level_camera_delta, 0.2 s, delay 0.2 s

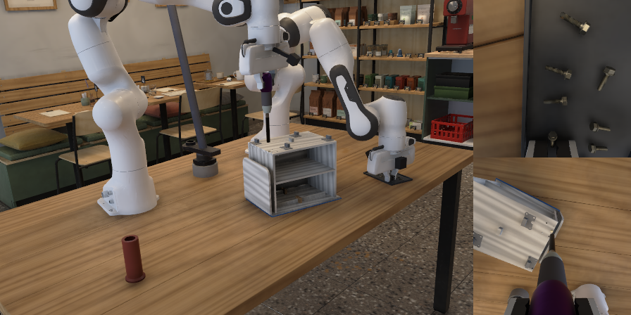R 73 184 1292, 0 100 0, -61 0 -79, 36. L 505 567 1495, 0 100 0, 86 0 52, 7. Camera 1343, -2 30 96, 100 6 0

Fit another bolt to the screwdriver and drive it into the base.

R500499500500500500490 L500500500500500500493
